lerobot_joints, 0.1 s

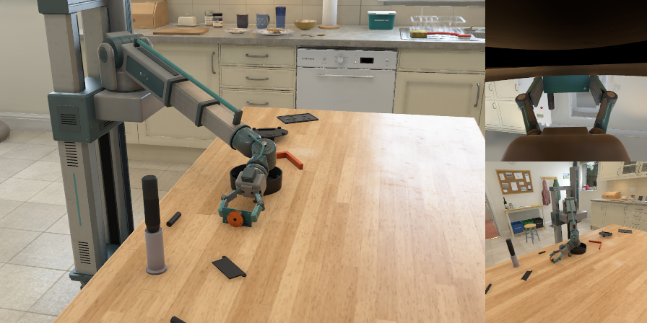R joints 33 73 128 127 -72 -61 -83, 597 -573 28, -12 -91 -41, 99 -13 0, 79. Torso joints 605. Base. Camera 936 -1843 674, -23 91 -36, 97 24 -2
{"j1.pos": 32.6, "j2.pos": 72.5, "j3.pos": 127.6, "j4.pos": 126.7, "j5.pos": -71.8, "j6.pos": -60.5, "j7.pos": -82.8, "grip.pos": 82, "t1.pos": 605.0, "forward.pos": 0.0, "left.pos": 0.0, "turn_left.pos": 0.0}

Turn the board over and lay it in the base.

{"j1.pos": 32.6, "j2.pos": 73.5, "j3.pos": 125.7, "j4.pos": 124.8, "j5.pos": -71.4, "j6.pos": -60.8, "j7.pos": -83.9, "grip.pos": 72, "t1.pos": 605.0, "forward.pos": 0.0, "left.pos": 0.0, "turn_left.pos": 0.0}
